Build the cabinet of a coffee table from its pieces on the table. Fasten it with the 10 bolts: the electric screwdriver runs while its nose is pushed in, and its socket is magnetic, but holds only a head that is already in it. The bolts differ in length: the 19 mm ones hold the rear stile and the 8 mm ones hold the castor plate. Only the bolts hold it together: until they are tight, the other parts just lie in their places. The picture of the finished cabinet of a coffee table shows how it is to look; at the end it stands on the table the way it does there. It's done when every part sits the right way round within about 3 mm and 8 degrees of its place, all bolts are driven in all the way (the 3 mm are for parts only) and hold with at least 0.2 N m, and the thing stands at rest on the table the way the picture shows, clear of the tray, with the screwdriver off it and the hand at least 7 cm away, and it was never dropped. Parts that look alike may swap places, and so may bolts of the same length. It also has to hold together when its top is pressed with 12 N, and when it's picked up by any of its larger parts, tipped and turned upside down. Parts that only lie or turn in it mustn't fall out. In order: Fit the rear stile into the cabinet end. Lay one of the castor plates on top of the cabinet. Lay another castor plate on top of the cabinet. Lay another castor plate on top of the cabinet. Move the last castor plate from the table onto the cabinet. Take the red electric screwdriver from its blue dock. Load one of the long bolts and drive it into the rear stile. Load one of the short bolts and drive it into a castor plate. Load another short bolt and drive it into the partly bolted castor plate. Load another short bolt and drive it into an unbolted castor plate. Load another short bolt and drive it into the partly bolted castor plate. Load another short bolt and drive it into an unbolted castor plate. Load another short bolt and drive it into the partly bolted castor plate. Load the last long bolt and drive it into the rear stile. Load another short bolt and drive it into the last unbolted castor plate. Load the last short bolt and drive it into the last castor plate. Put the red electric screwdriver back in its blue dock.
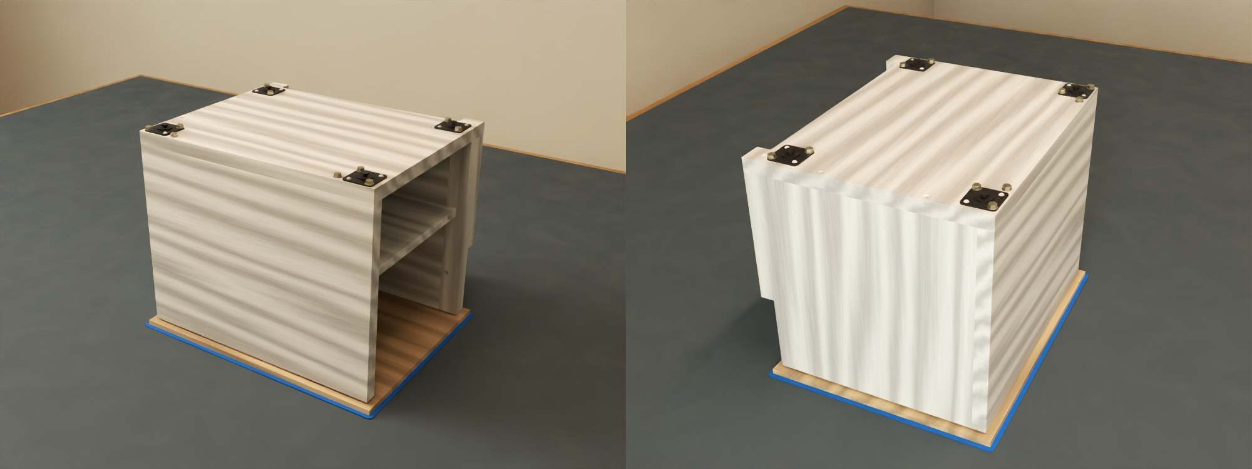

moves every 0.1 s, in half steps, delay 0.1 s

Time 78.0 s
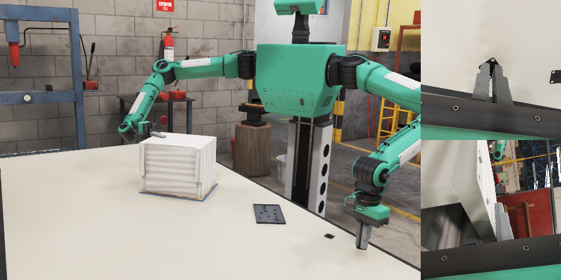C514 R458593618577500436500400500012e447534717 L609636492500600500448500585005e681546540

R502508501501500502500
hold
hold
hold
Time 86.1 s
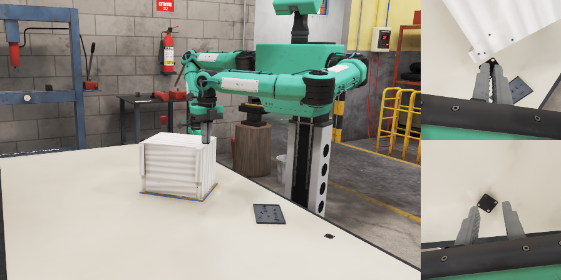C514 R487634710500600499447501585032e477522783 L497585586500600500586500551005e583532550

L479510519501510502500
L491510511
R504496501 L499510504
L502508501500500500500
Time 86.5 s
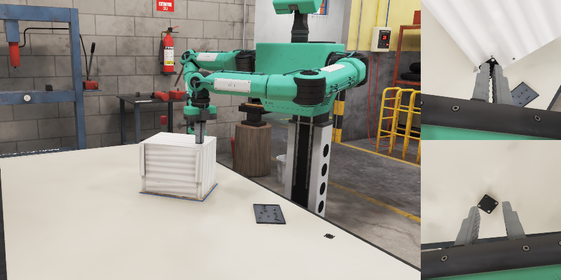C514 R487634710500600499447501585032e477522782 L493588589499600500588501547005e580533553

hold
L502500501
hold
hold
hold
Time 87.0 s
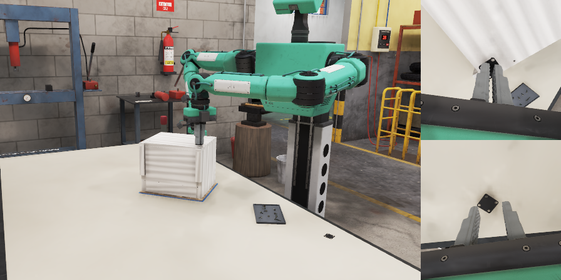C514 R487634710500600499447501585032e477522783 L493589589499600500588501547005e580534553

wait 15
R502498499500498500507
R502498501500492500500
R504498501500482500500 L504500499
R504498499500466500500 L504502499
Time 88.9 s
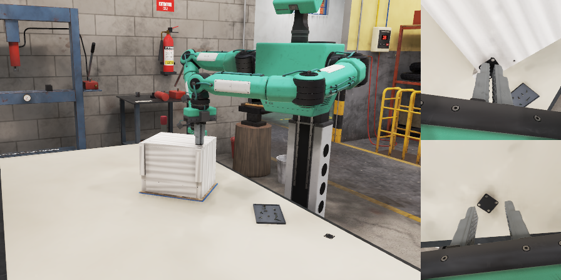C514 R487634710501600499442501581039e477522783 L493589589499600500588501547005e580534553

R505498496500452500500 L504504499
R505500496500440500500 L502506499
R506500498500434500500 L502506499
R506498498501440502500 L502504499
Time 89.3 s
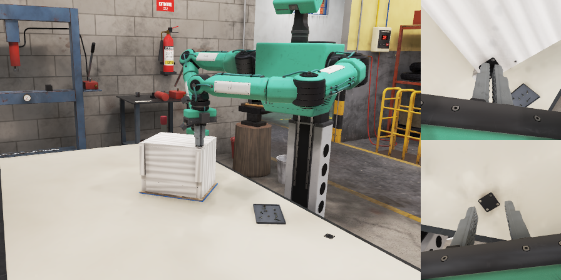C514 R488634709501600500417501556039e476522781 L493590589499600500588501547005e580535553

R506498498501452502500 L502504499
R504498499500468500500
R502498499500480500500
hold
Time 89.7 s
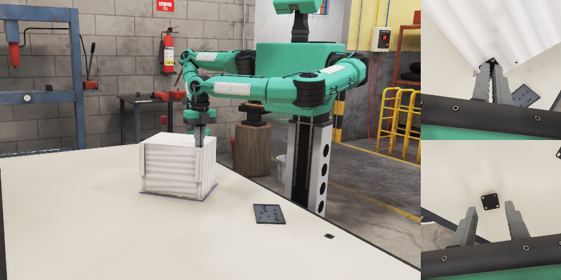C514 R488634709500600500403500526039e475521781 L493591589499600500588501547005e580535553

R504500501500498500500
hold
R502498499
hold
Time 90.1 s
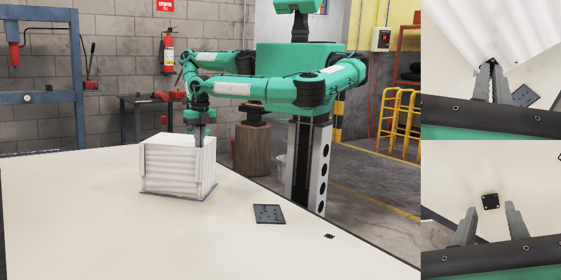C514 R488635709500600500403500525039e475521780 L493591589499600500588501547005e580535553

hold
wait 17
R502500501 L502500501500500500514
R502508501 L502500501500500500508
R504518501
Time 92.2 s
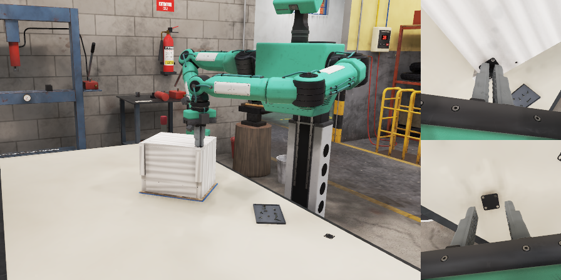C514 R488635709500600500403500525039e475521780 L493591589499600500588501547017e580535553

R504524499 L504494499
R504526499 L504488499
R504522499 L511480495
R504514501 L520478490500498500519
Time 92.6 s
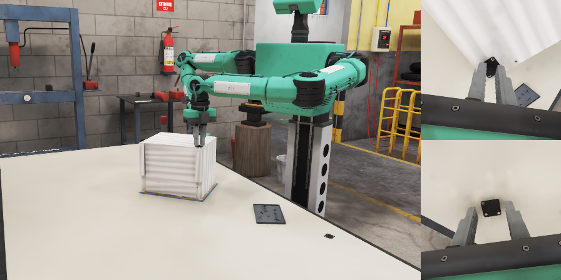C514 R489640709500600500403500525039e472524777 L493590589500600500588500547013e580535553

L533486479500494500500
R502500501500500500480 L549498468500492500500
L564512457500490500500
R502498499 L575524450500488500500e569512458
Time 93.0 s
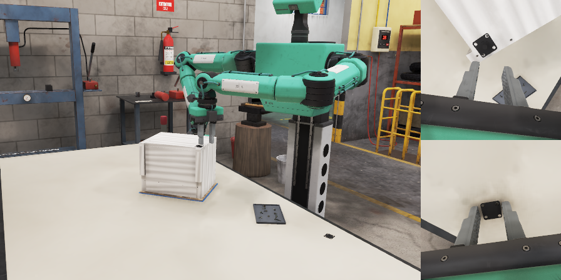C514 R489642709501600500403501525026e471524776 L503588582499600500585501552032e590535546

L581532444500486500500
L582532439500486500500
R502494501500500500493 L584534439500488500500
R502486501 L584534439500488500500
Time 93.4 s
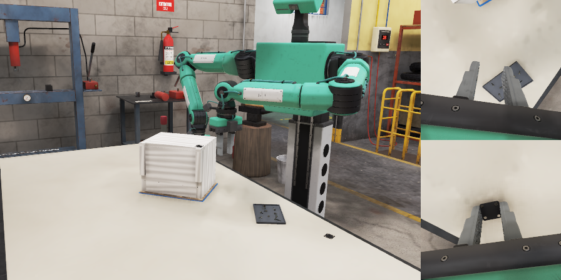C514 R489642709501600500403501525026e471524775 L518595571499600499580501559032e603537539

R502478499 L584536441499486498500e588510473
R502474499 L585536443501486498500
R502476499 L586534440500486500500
R502482499 L586534440500486500500
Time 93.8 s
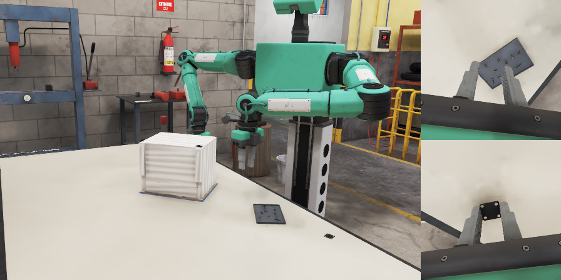C514 R489637709501600500403501525026e473523778 L536603559500600500574500567032e623540534

R502490499 L587534442500486500500
L583534443500486500500e585502497
L581534444500486500500
L581534444500486500500
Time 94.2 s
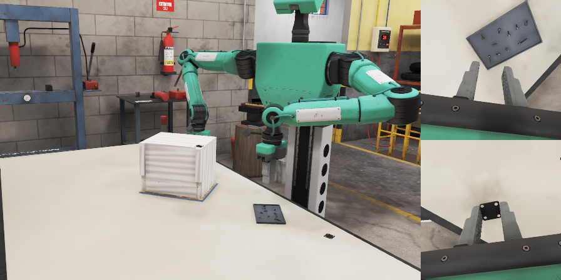C514 R489636709501600500403501525026e474521779 L556611545499600499566501575032e648542532

L583536443499488498500
L582532441500488500500
R502498501 L582532441500486500500
L582534441500486500500e564494512
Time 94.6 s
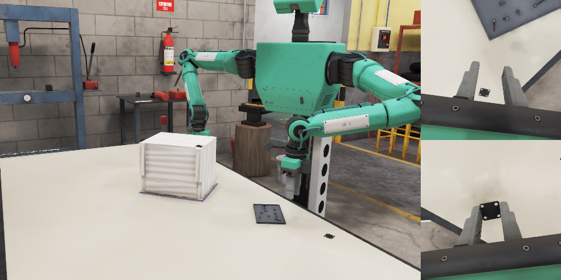C514 R489636709501600500403501525026e474522779 L574619532500600500558500581032e665543535

L579536444500486500500
L574536448500486500500
L566538457500490500500
L552536463500492500500
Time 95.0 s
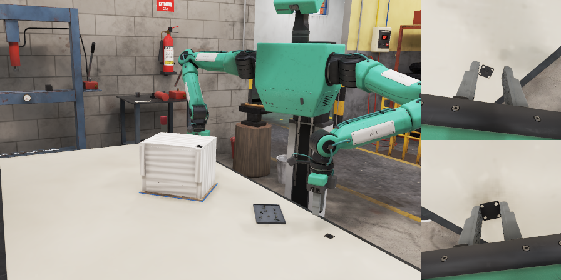C514 R489636709501600500403501525026e474522780 L589627521500600500550500587032e676542538

L537532476499494498500
L521526487
L511518495498498501500
L504510499
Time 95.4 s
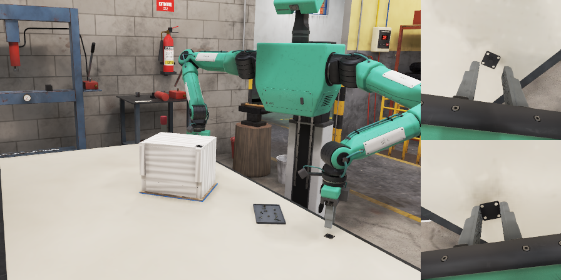C514 R489636709501600500403501525026e474522780 L595633517500600500547500588032e678544539

L502504501
hold
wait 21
L501502502500500500478
L502512501500496500500
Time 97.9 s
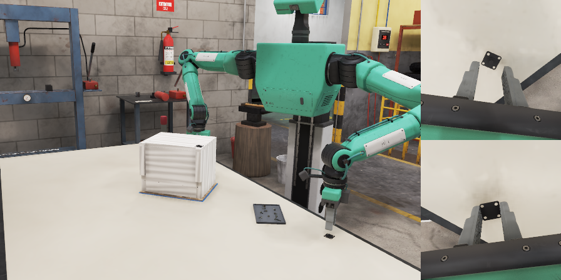C514 R489636709501600500403501525026e474522780 L595634517500600499547501588032e678544539

L502524501500494500500
L502530501500492500500
L502530501500494500500
L502522499500496500500e489504497
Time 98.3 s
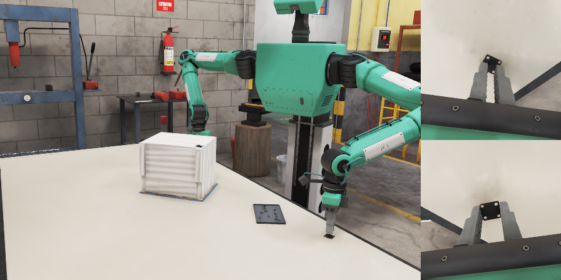C514 R489636709501600500403501525026e474522780 L595639518500600500543500590010e677547539

L502512499
L502504499
hold
L502504499500500500490
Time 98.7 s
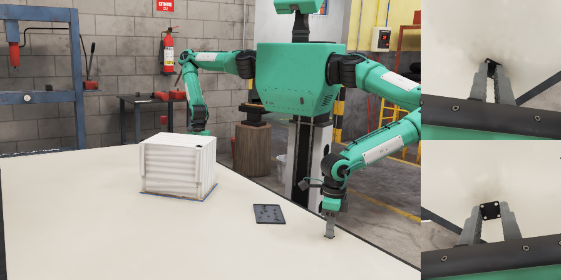C514 R489636709501600500403501525026e474522779 L595641518500600500542500591010e676546539

hold
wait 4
L502502501
L502496501
L502490501
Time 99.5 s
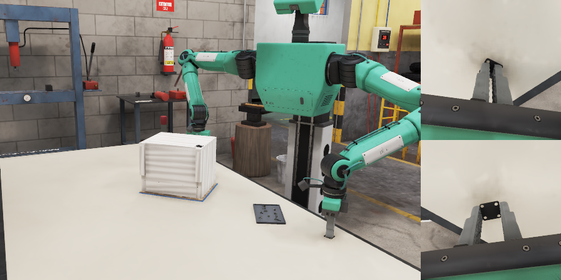C514 R489636709501600500403501525026e474522779 L595641517500600500542500591005e676546539

L500478500
L500472500
L502476501
L502484501
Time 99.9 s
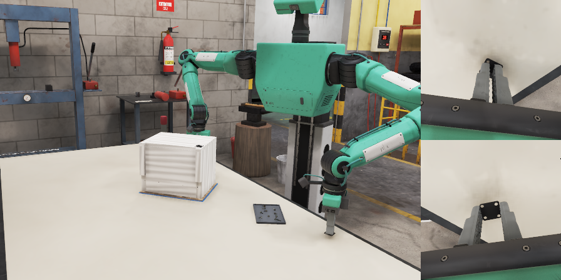C514 R489636709501600500403501525026e474522779 L595637517500600500542500591005e678545539

L501490502
L501496502
hold
hold
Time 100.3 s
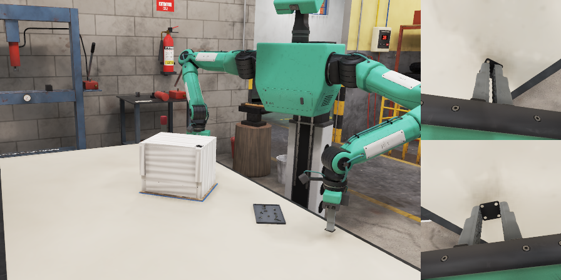C514 R489636709501600500403501525026e474522779 L595636518500600500542500591005e678544539

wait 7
L499498504500502500500
L493494511500504500500
L484490522500506500500
L473482535500510500500
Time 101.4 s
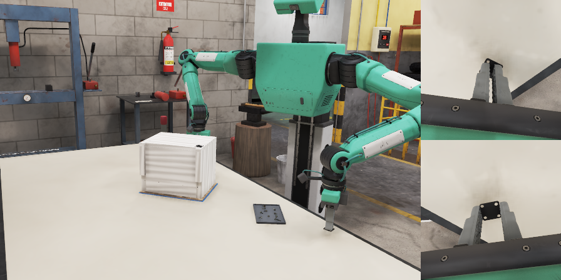C514 R489636709501600500403501525026e474522779 L594635519500600500544500590005e678544539

L462474547500514500500
L451466559500518500500
L442462570501520502500
L437460576500522500500e452498486
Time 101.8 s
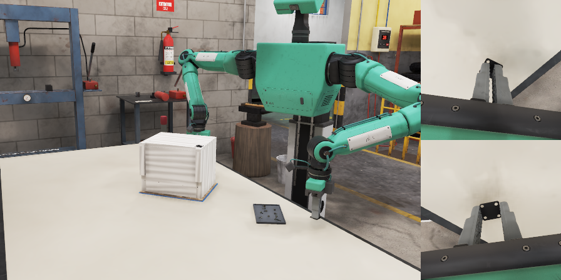C514 R489636709501600500403501525026e474522779 L583629532500600500555500583005e671545537

L440462577500522500500
L440460577500522500500
L442462578502522499500
L439460579502522499500e428498489
